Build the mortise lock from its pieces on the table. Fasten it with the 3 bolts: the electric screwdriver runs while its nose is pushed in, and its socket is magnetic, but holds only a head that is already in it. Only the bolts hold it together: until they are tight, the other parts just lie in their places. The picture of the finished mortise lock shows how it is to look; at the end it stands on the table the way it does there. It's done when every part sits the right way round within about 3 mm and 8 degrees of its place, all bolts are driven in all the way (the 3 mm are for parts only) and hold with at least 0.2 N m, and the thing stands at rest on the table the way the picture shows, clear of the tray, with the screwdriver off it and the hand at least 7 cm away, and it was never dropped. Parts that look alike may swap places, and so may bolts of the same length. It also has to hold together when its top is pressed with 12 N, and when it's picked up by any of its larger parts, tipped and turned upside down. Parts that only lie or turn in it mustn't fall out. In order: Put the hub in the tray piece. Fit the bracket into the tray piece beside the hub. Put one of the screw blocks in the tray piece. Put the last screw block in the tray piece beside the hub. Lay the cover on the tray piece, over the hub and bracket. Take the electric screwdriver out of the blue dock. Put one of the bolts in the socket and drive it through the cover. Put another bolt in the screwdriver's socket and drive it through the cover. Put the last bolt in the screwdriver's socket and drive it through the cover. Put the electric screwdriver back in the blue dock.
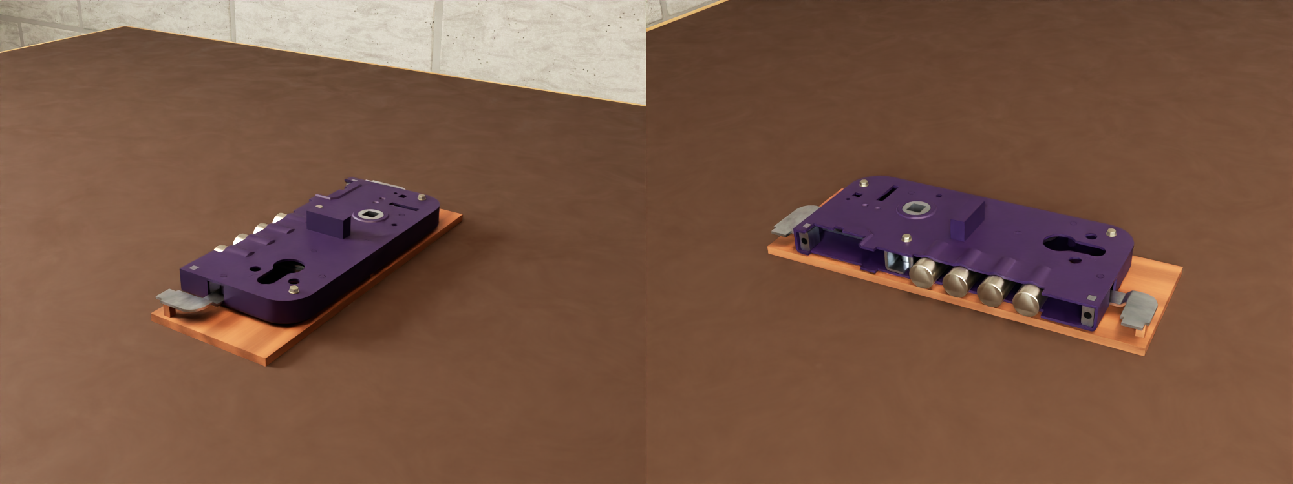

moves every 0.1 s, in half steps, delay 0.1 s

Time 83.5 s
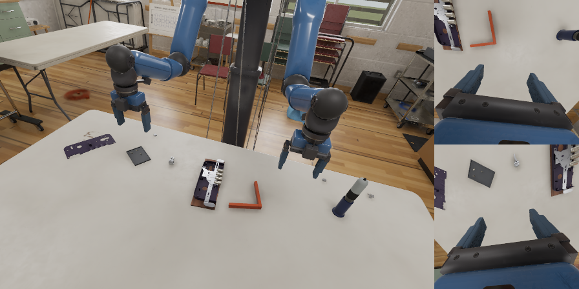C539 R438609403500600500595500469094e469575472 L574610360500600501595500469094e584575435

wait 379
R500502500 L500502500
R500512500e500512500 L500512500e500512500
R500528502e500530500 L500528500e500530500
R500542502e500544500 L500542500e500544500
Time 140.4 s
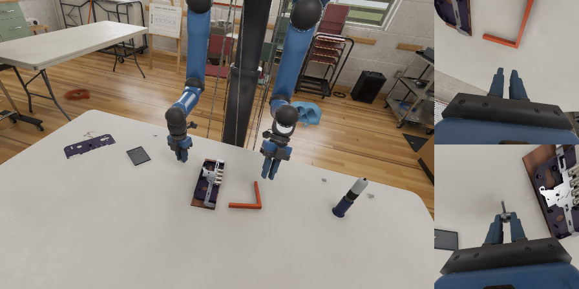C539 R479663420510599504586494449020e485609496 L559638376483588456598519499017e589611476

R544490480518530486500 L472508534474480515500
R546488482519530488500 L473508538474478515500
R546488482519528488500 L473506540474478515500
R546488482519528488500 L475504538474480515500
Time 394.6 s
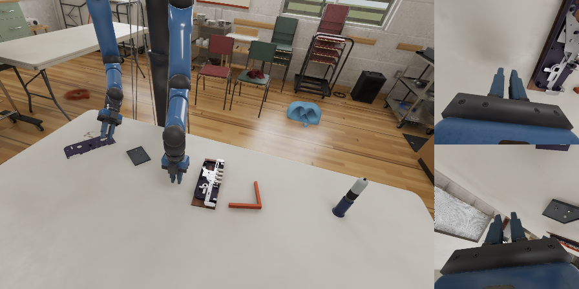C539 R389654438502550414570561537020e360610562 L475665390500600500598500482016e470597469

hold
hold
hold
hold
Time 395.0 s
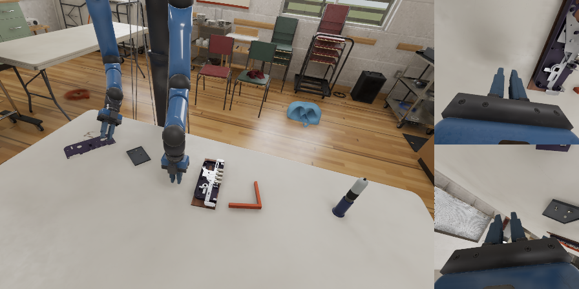C539 R388654438502550414570561537020e360610562 L475665390500600500598500482016e470597469

hold
hold
hold
hold
R489498505502504498500 L493498505500504500508
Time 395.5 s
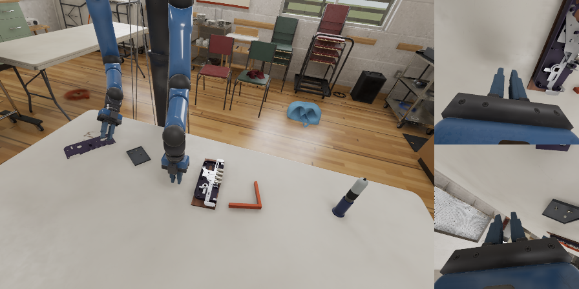C539 R388654438502550414570561537020e360610562 L475665390500600500598500482016e470597469

R469498512507508493500 L479498511500512500500
R448498519513516488500 L462498521500522500500
R429496525518522486500 L445498529500530500500
R419496530520524483500 L438496534500534500500
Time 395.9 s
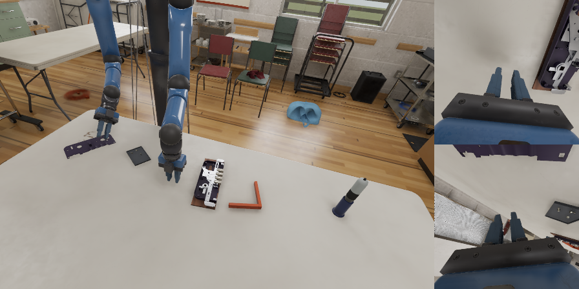C539 R382654440499555416575555535020e361609565 L471665392500600500596500473024e468599472

R419498530520524483500 L434496535500536500500
R419498530520526483500 L434498535500536500500
R421498528522526483500 L436500534500536500500
R421500528522524483500 L436498534502536500500
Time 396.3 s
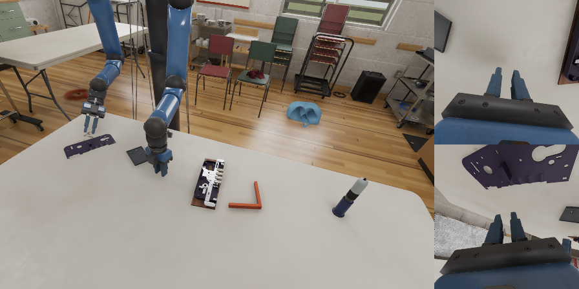C539 R364653447493567426588539528020e364609570 L456664400500600500586500448024e464602479

R419500529522524483500 L436496532502536500500
R419500530520526483500 L435496530500538502500
R421496532520526483500 L436498532500538502500
R424494534522526483500 L436498534500536500500
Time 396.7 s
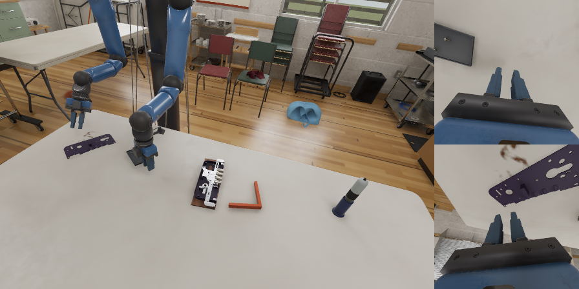C539 R347653454491579440596523516020e368609567 L442664407500600500568500426024e460604485

R423494532522526483500 L436498536500536500500
R421498530522526483500 L436500536500536500500
R421500530522526483500 L434498533500536500500
R433500527518522486500 L434496533502536500500
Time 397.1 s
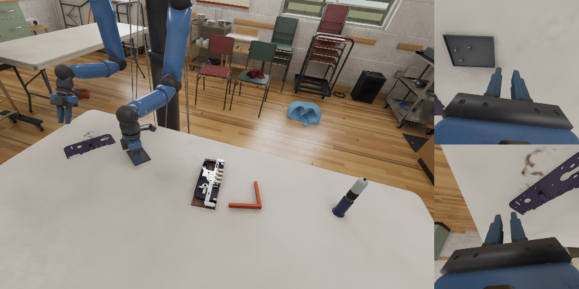C539 R330652461492589455600508499020e369610559 L428663415501600500544500410024e456606490

R448498521515516490500 L434498535502536502500
R470498514509510495500 L436498534500536502500
R487498506 L438498534500536500500
R498500500502502500500 L436498534500536500500
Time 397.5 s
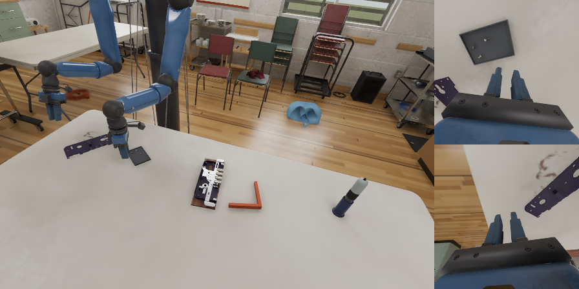C539 R319652466496594465599500487020e365611551 L413663422501600500518500402024e453606492

L436500536500536502500
L436498536500538502500
L436496534500538500500
L436496532500536500500
